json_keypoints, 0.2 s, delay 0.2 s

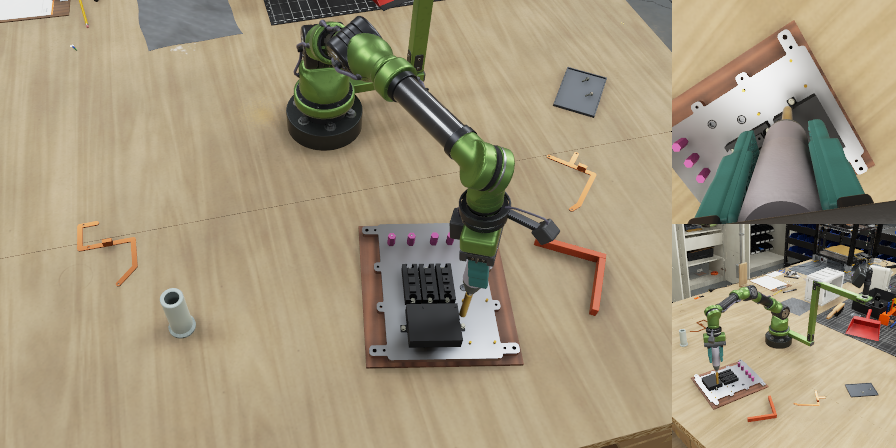R 568 114 201, 8 13 -99, 83 -55 0, 38. Camera 1047 -240 1033, -59 15 -79, 24 97 0
{"arm": {"points": [558.2, 98.5, 319.7, 544.3, 130.1, 201.2, 592.3, 98.1, 201.1]}}

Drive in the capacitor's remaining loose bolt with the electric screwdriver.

{"arm": {"points": [567.6, 100.8, 319.2, 557.6, 128.6, 200.4, 597.3, 102.1, 200.5]}}
